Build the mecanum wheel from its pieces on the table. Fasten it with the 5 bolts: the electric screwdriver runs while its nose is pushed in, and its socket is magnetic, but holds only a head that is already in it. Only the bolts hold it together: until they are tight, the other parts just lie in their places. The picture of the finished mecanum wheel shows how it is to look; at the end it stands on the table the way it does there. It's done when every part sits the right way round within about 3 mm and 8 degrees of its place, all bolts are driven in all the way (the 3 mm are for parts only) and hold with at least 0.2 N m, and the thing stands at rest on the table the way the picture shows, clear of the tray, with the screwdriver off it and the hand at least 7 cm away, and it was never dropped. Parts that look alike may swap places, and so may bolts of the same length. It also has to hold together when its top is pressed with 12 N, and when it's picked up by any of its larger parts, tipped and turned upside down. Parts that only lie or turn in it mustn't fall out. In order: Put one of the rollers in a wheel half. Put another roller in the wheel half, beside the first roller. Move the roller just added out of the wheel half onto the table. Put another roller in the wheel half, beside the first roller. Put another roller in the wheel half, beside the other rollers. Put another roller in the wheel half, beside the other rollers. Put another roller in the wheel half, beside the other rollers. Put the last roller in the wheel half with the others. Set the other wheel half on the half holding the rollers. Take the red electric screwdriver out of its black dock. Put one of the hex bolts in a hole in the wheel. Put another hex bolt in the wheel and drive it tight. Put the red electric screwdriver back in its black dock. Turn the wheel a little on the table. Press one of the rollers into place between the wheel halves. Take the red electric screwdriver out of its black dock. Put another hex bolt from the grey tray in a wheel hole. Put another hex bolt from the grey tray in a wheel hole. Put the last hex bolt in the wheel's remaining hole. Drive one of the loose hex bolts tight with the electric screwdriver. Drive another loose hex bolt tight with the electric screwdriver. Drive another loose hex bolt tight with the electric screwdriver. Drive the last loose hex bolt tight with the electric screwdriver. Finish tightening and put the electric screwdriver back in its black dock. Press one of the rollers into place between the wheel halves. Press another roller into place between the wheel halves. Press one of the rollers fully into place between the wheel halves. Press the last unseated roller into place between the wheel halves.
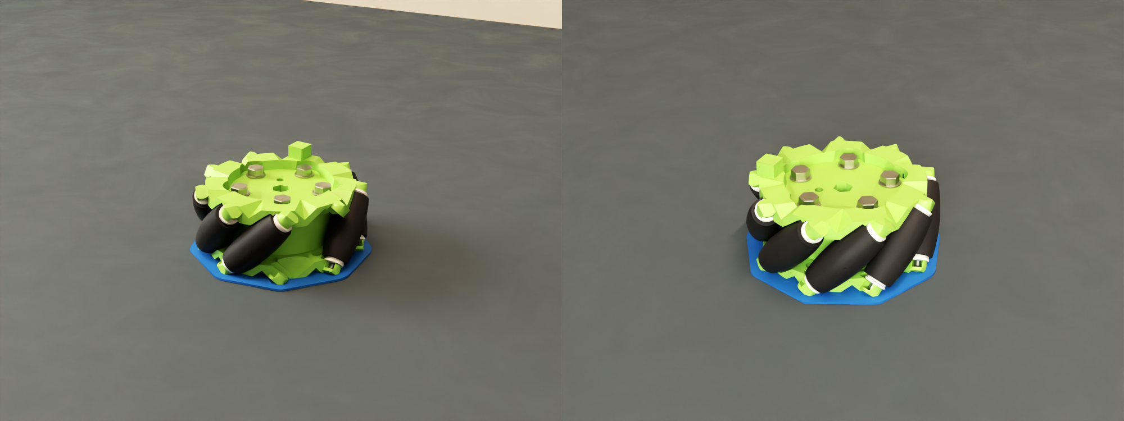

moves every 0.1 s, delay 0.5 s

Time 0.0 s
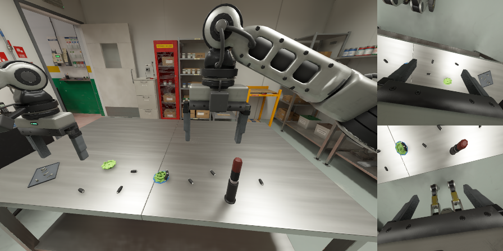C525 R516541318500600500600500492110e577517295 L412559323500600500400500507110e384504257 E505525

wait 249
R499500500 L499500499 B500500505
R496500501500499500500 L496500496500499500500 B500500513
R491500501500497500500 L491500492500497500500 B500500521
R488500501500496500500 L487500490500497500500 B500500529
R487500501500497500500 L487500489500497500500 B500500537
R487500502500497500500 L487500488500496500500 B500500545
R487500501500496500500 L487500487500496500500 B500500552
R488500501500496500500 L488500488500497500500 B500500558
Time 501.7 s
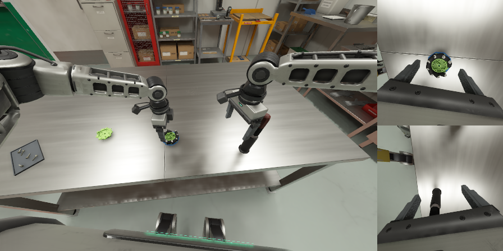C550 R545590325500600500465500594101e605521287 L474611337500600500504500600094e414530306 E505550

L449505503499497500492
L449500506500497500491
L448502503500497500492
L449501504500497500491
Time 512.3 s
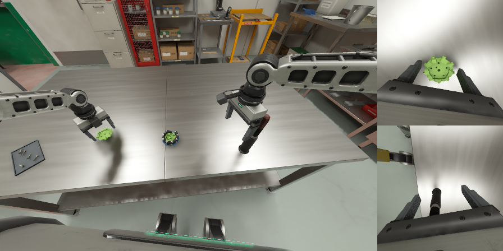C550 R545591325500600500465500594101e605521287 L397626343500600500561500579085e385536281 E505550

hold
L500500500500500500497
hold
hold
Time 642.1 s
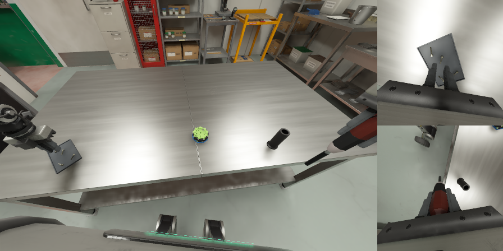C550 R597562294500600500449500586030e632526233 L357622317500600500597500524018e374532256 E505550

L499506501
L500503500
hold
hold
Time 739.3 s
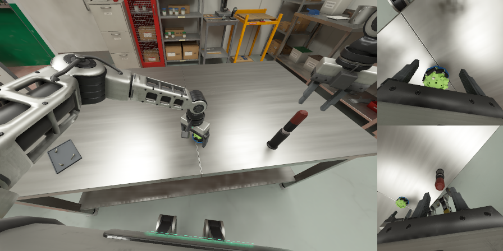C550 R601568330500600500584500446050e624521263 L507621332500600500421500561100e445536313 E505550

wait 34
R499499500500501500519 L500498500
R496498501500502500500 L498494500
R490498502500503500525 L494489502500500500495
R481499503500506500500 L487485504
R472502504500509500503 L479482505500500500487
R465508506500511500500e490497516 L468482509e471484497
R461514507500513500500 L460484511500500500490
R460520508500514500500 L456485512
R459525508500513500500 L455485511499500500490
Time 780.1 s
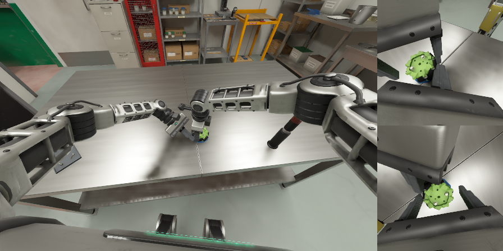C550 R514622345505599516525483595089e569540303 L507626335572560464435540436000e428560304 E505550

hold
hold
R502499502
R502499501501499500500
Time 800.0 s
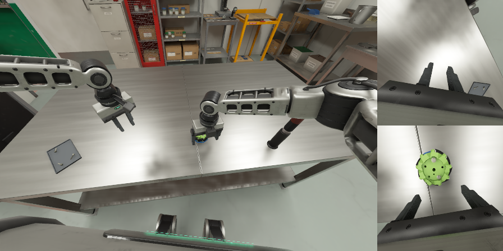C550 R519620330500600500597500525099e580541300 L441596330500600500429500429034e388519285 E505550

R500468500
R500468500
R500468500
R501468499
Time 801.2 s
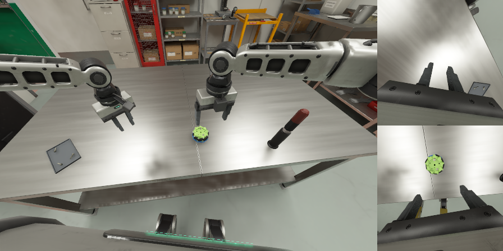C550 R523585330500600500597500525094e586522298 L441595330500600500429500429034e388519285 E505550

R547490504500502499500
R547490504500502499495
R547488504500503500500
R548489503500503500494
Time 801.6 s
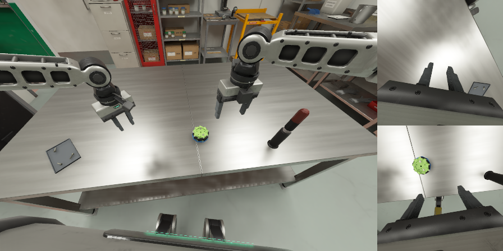C550 R540579331500600500598500522084e598520292 L441595330500600500429500429034e388519285 E505550

R548489503500502499500
R547490504500502499494e513496481
R546490504500502500500
R545490504500503500496
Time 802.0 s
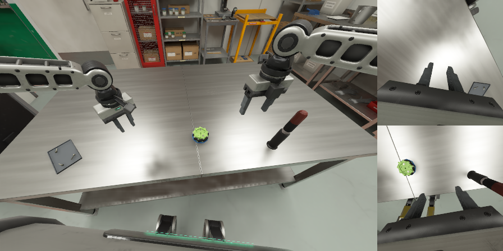C550 R563576333500600500598500518073e612520280 L441597330500600500429500429034e389519285 E505550

R541490504
R536492504500502499500
R525494503
R516497501
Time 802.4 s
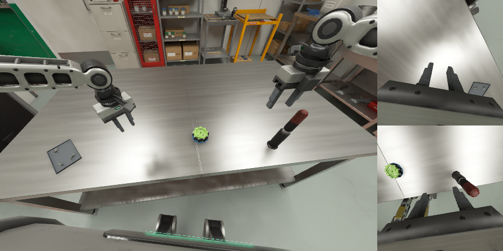C550 R583570335500600500599500515061e618518272 L441596330500600500429500429034e388519285 E505550

R508498500
R503499500500500500503
hold
R499500500500500500496
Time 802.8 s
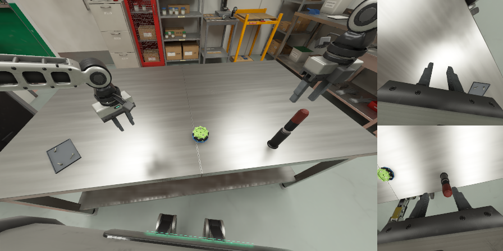C550 R597567336500600500599500512057e620518269 L441596330500600500429500429034e388519285 E505550

hold
hold
hold
hold
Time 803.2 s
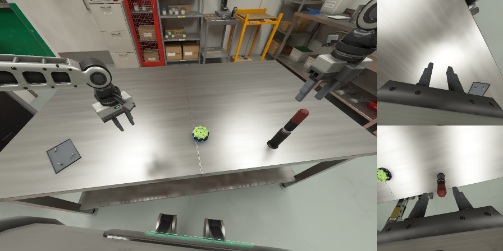C550 R600566336500600500599500512060e621519268 L441596330500600500429500429034e388519285 E505550

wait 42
R500502498
R501504495500498500500
R502509492500496500500
R502514490500495500500
R502520490500494500500e506504490
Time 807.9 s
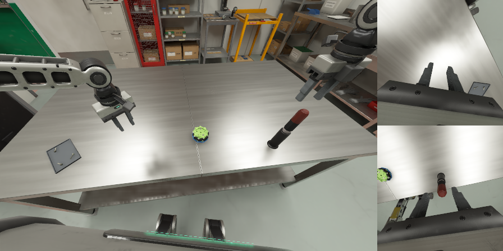C550 R600566336500600500599500512056e621519268 L441596330500600500429500429034e388519285 E505550

R502524491500495500500
R500527493500497500500
R500529497
R499528500
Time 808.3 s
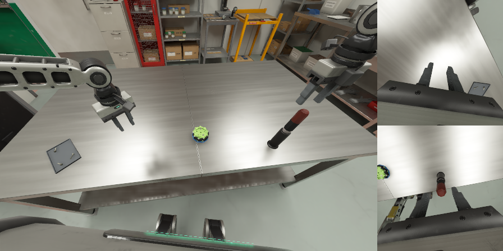C550 R601569334500600500599500516056e622519266 L441596330500600500429500429034e388519285 E505550

R499525501
R499520501
R500515500
R500510499
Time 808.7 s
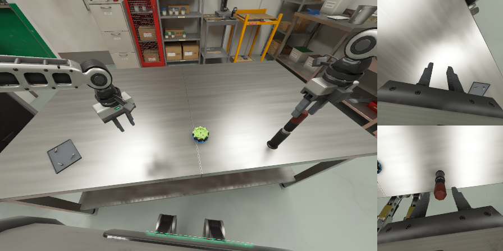C550 R601580330500600500598500522056e624523262 L441596330500600500429500429034e388519285 E505550

R500507499
hold
R501501500
R501500500500500500460
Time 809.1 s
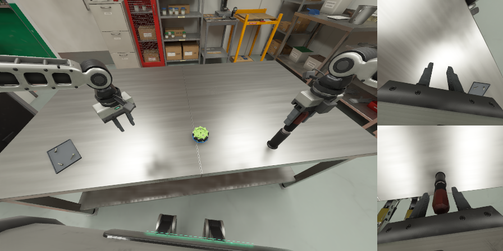C550 R601590331500600500598500522056e624526263 L441596330500600500429500429034e388519285 E505550

R500500500500500500460
R500500500500500500460
R499500500500499500490
R499500500500499500490
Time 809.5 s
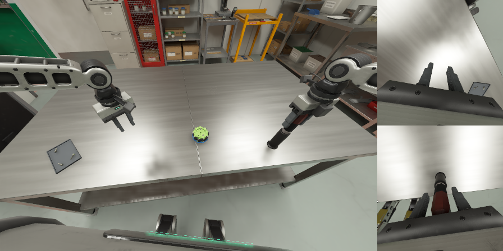C550 R601592330500600500598500522056e624527263 L441596330500600500429500429034e388519285 E505550

R499500500500500500490
hold
hold
hold
hold
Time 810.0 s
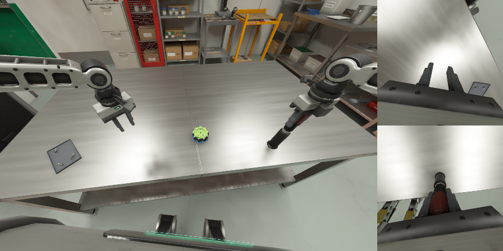C550 R601592331500600500598500522030e624527263 L441596330500600500429500429034e388519285 E505550

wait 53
R500496500 L495501500500501500500
R500490500 L489503499500501500503
R500480500 L478506498500501500500
R500471500 L469508497500502500494
R500464500e500487499 L460511497500503500500
R500460501 L454512497500503500500
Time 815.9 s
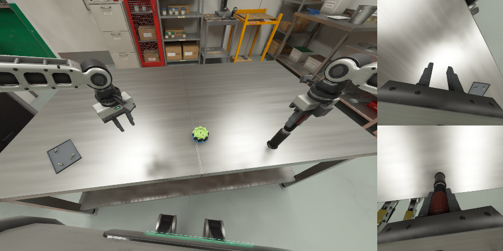C550 R601592331501600500598499522030e624527263 L441596330500600500429500429034e388519285 E505550

R500460500 L451513497500502500500
R498462498 L451513496500502500496
R494465494 L452511497500503500500e489512476
R488470488e500489495 L452511497500503501500
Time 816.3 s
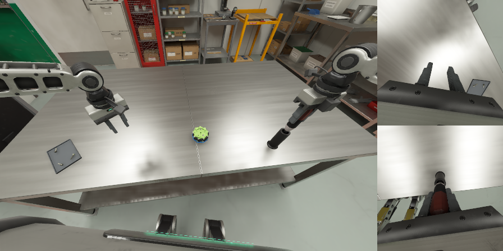C550 R601585330500600500597500522030e624526262 L432598329500600500428500431030e384521279 E505550

R481477478 L451511497500503501500
R476481471 L452511497500503500497
R475487470 L452511497500503500507
R476491472 L451511498
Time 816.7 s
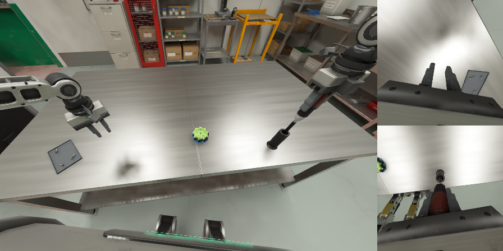C550 R601569330500600500598500522030e624521262 L412605327501600500425500434027e378526268 E505550

R481494479 L452512498500502501500
R488495486 L454512498500503501496
R494497493 L454512497500503500500
L454512497501503500500e503500509
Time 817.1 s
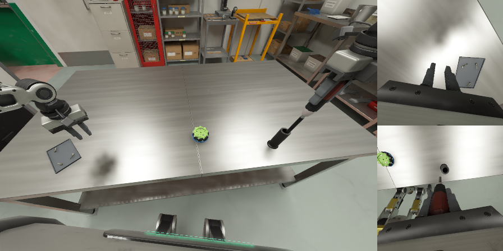C550 R593557322501600500597499522030e625517258 L391608326501600500422500437024e375528260 E505550

L458511497501503501500
L463509498500503501500
L472507498
L481505499500501500503
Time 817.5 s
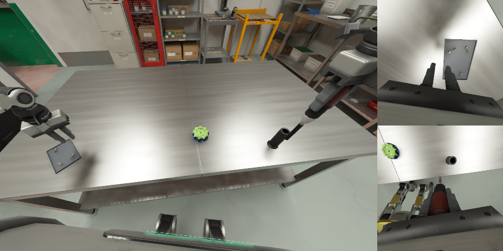C550 R586555312501600500597499522030e626516256 L371613325500600500420500440020e375530259 E505550

L491503500
L497501500501500501496
hold
L500499499500500500500
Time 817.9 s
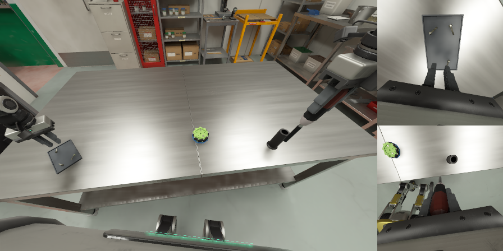C550 R585556312500600500598500522030e627517255 L353619324500600500418500443020e376532263 E505550

hold
L500500501
hold
hold
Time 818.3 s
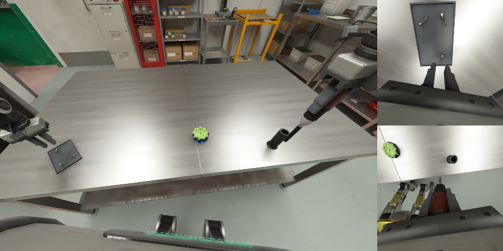C550 R585556312500600500598500522030e627517255 L348621323500600500417500444019e377533266 E505550

hold
hold
hold
hold
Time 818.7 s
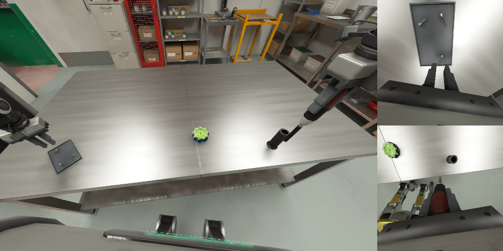C550 R585556312500600500598500522030e627517255 L348620323500600500417500444019e377533265 E505550

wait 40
L500500500500500500503
L501502498
L502505495500500500496
L504509492500501500500
L506513490500502500500
L507515489
L506516490500501500500
L503513493
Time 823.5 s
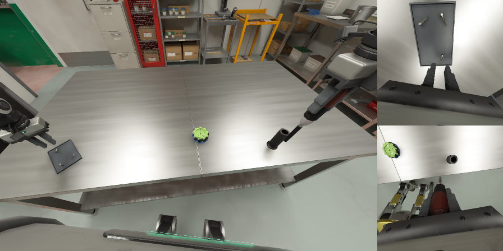C550 R585556312500600500598500522030e627517255 L348621323500600500417500444022e377533265 E505550

L501509498
L501505500
L500503500
hold
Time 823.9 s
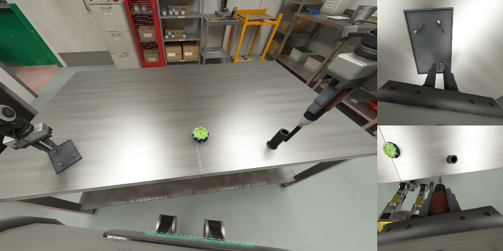C550 R585556312500600500597500522030e627517255 L350626319500600500416500446018e376534263 E505550

hold
hold
hold
hold
